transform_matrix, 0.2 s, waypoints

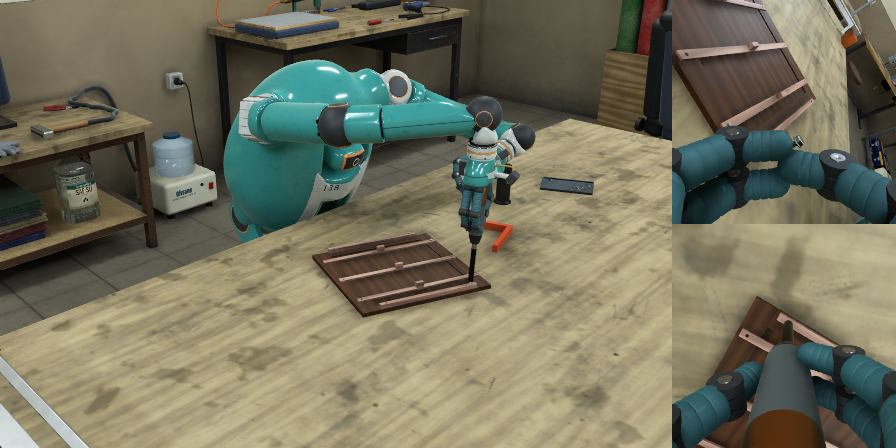R 667 -120 165, 1 1 -100, 22 -98 0, 20, tips 0 -19 145, 12 17 145, -12 19 145. L 456 89 131, -13 -92 -37, -66 -19 73, 0, tips 0 5 129, 12 -4 130, -12 -4 130. Base. Camera 1508 -1330 813, -66 63 -41, 69 72 -1
right matrix: 0.976 0.217 0.009 0.667 0.217 -0.976 0.007 -0.120 0.011 -0.005 -1.000 0.165; gripper: 0.020; thumb: 0.000 -0.019 0.145; index: 0.012 0.017 0.145; middle: -0.012 0.019 0.145
left matrix: 0.740 -0.659 -0.135 0.456 -0.340 -0.194 -0.920 0.089 0.580 0.727 -0.367 0.131; gripper: 0.000; thumb: 0.000 0.005 0.129; index: 0.012 -0.004 0.130; middle: -0.012 -0.004 0.130
base: 0.000 0.000 0.000

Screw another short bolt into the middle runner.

right matrix: 0.976 0.216 0.006 0.668 0.216 -0.976 0.015 -0.120 0.009 -0.013 -1.000 0.161; gripper: 0.005; thumb: 0.000 0.001 0.135; index: 0.012 0.003 0.140; middle: -0.012 0.001 0.139
left matrix: 0.742 -0.657 -0.133 0.456 -0.339 -0.197 -0.920 0.090 0.578 0.728 -0.369 0.131; thumb: 0.000 0.004 0.128; index: 0.012 -0.002 0.129; middle: -0.012 -0.002 0.128
base: 0.000 -0.001 0.000
